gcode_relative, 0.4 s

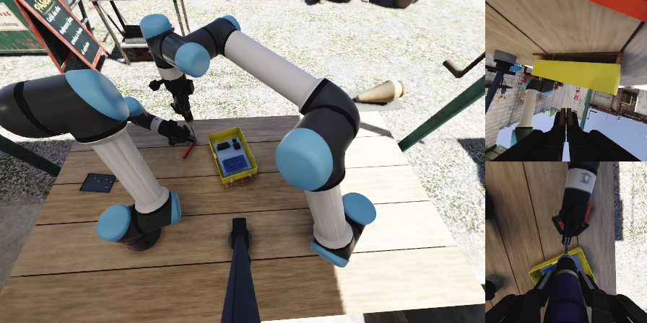R 455 187 334, 0 0 -100, 99 -15 0, 44. L 460 212 132, -35 -91 -23, 92 -30 -24, 2. Camera -94 -4 847, 50 -3 -87, -6 -100 0

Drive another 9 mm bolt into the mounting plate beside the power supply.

T1 G91 G1 X-0.6 Y0.9 Z-6.2 A0.0 B0.0 C0.0 S34.7
T2 G91 G1 X0.9 Y0.2 Z0.9 A0.0 B0.0 C0.0 S0.0
